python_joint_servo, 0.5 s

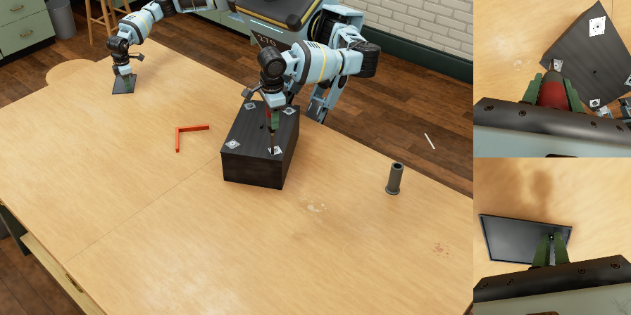R joints 103 64 -84 76 -95 79 -148, 538 -504 16, 1 0 -100, 34 94 0, 10. L joints 142 52 -97 82 -79 102 0, 557 375 276, 0 1 -100, -50 -87 0, 36. Torso joints 361. Base. Camera 1449 1183 1210, -50 -55 -67, -70 71 -6
right.servo_j([1.800, 1.120, -1.464, 1.330, -1.656, 1.377, -2.581])
right.gripper.move(0.010)
left.servo_j([2.476, 0.914, -1.685, 1.426, -1.371, 1.785, 0.001])
left.gripper.move(0.036)
torso.move(0.361)
base.move(0.000, 0.000, 0.000)

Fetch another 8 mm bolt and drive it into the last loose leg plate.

right.servo_j([1.803, 1.102, -1.462, 1.295, -1.655, 1.379, -2.599])
left.servo_j([2.512, 0.892, -1.683, 1.394, -1.350, 1.822, -0.007])
left.gripper.move(0.001)
